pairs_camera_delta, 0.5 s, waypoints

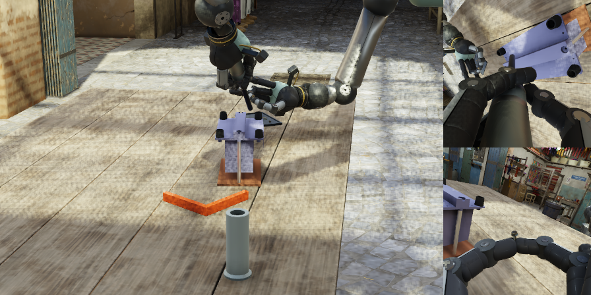R 80 -129 1933, -82 8 -57, -50 -57 65, 0, tips 0 -9 129, 23 77 146, 0 5 131, -23 78 145. L 36 -151 1600, 22 53 82, -55 76 -35, 24, tips 0 14 143, 23 9 138, 0 -28 146, -23 -2 146. Camera 568, -1 -96 -29

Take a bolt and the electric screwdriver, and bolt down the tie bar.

R: position x=+0 y=+0 z=+0 rotation rx=+0.4 ry=+0.2 rz=-0.2 thumb thumb_x=+0 thumb_y=+4 thumb_z=-3 index index_x=+0 index_y=+1 index_z=+0 middle middle_x=+0 middle_y=-6 middle_z=-4 ring ring_x=+0 ring_y=+0 ring_z=+0 | L: position x=+0 y=-30 z=+117 rotation rx=+2.3 ry=-16.1 rz=-36.6 grip=-14 thumb thumb_x=+0 thumb_y=-27 thumb_z=-16 index index_x=+0 index_y=+2 index_z=+0 middle middle_x=+0 middle_y=+30 middle_z=-13 ring ring_x=+0 ring_y=+0 ring_z=+1
